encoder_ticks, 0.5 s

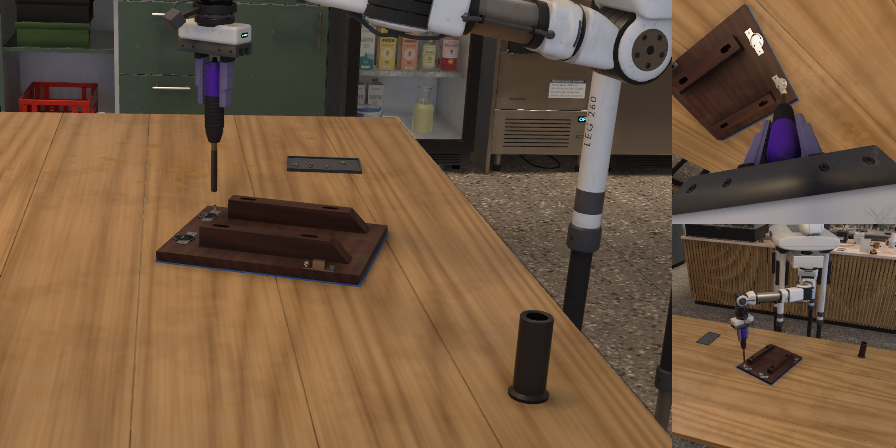R joints 11 100 92 66 80 93 73, 695 -441 211, -1 0 -100, 49 -87 -1, 31. Torso joints 629. Base. Camera 1482 1165 591, -51 -80 -31, -85 53 5
2168,3190,3092,2804,2954,3105,2884,31,629,0,0,2048

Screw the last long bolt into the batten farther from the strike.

2170,3188,3080,2799,2962,3116,3129,0,629,0,0,2048
